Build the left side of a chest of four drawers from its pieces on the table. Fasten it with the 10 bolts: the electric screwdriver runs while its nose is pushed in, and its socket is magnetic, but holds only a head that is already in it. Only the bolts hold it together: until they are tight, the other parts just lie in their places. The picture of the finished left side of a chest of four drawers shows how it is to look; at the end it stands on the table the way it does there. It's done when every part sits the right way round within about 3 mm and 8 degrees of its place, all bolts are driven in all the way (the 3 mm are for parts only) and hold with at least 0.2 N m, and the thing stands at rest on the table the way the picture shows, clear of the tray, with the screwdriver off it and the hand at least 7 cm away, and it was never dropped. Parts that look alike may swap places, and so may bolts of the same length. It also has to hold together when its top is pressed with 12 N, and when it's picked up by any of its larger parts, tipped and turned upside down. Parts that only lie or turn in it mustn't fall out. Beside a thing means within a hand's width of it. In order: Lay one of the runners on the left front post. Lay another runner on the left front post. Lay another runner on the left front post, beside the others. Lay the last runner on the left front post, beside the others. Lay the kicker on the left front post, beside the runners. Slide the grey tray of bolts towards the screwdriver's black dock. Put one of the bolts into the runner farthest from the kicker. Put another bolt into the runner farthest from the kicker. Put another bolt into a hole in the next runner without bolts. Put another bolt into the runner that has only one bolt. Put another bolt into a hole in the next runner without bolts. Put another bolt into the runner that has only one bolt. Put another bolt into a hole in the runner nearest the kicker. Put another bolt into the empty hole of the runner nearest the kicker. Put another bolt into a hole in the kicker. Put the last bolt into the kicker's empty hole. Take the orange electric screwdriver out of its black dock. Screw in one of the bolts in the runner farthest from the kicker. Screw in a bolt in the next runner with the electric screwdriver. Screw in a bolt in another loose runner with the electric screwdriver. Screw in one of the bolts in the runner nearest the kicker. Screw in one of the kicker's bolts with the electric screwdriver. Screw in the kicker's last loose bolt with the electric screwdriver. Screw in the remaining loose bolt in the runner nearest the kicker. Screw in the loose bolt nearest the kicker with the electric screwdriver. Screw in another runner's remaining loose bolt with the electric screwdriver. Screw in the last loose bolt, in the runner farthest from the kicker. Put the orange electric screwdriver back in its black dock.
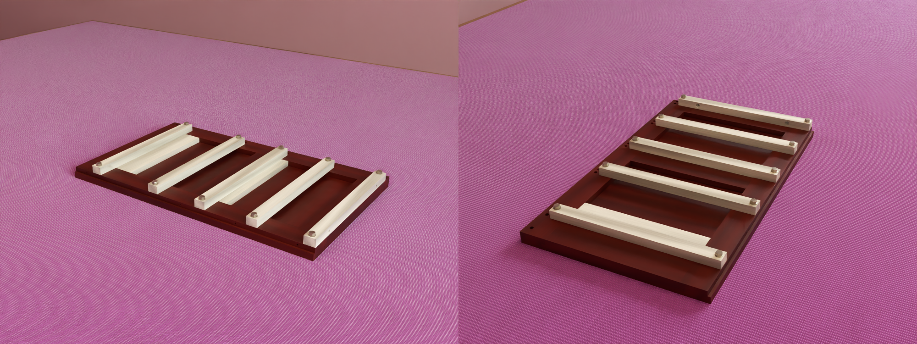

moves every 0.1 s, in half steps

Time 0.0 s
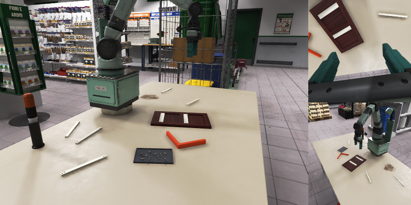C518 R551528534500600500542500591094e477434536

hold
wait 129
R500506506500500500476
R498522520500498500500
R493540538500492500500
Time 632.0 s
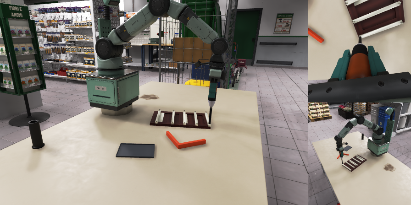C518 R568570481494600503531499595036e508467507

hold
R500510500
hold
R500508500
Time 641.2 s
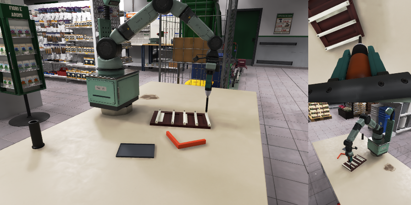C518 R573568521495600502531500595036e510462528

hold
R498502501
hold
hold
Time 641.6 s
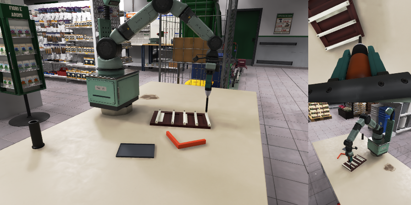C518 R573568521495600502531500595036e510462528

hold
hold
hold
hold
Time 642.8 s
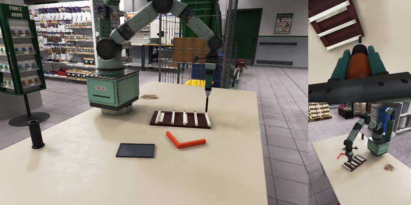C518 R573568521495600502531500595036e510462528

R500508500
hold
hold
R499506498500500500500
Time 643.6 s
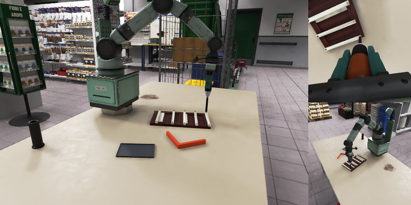C518 R573568521495600502531499595036e510462528

R500508500
hold
hold
hold
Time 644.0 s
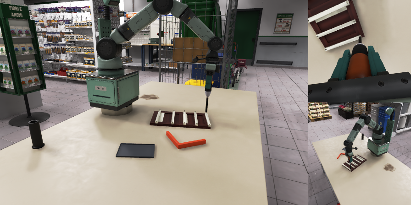C518 R573569521495600502531500595036e510463528

R500508500
hold
hold
hold
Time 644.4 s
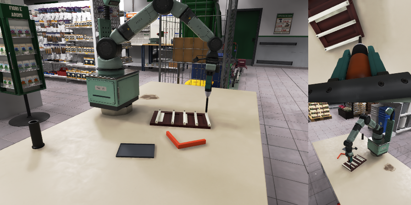C518 R573569521495600502531499595036e511463528

R498508501
hold
hold
hold
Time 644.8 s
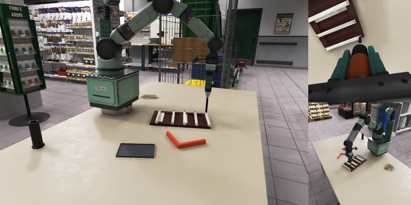C518 R573569521495600502531499595036e511463528

R500508500
hold
hold
hold
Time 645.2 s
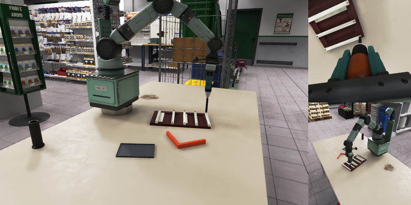C518 R573569521495600502531499595036e511463528

R498508501
hold
hold
R500508500
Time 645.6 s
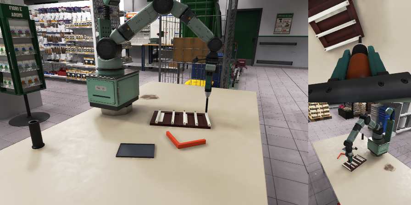C518 R573569521495600502531499595036e511463528

hold
hold
hold
hold
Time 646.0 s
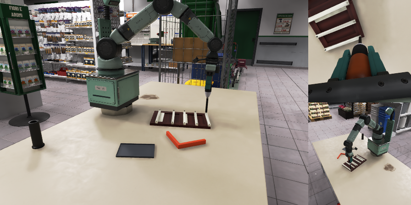C518 R573569521495600502531499595036e511463528

hold
R500506500
hold
R500508500
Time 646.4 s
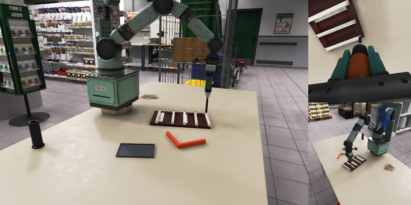C518 R573570521495600502531499595036e511463528

hold
hold
hold
hold
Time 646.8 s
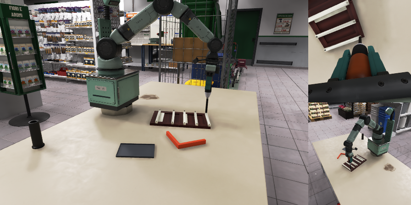C518 R573570521495600502531499595036e511463528

R498508501
hold
hold
hold
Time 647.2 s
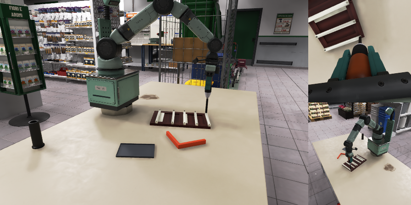C518 R573570521495600502531499595036e511463528

hold
hold
hold
R500508500
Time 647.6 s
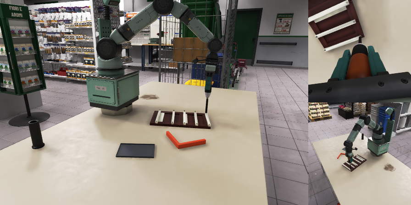C518 R573570521495600502531499595036e511463528

hold
hold
hold
hold
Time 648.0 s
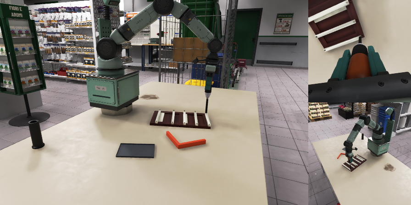C518 R573570521495600502531499595036e511464528

hold
hold
R498508501
hold
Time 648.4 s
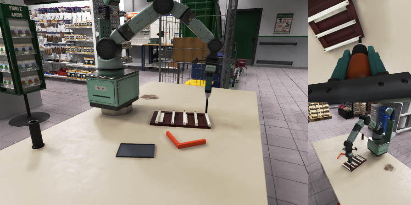C518 R573571521495600502531499595036e511464528

hold
hold
hold
hold
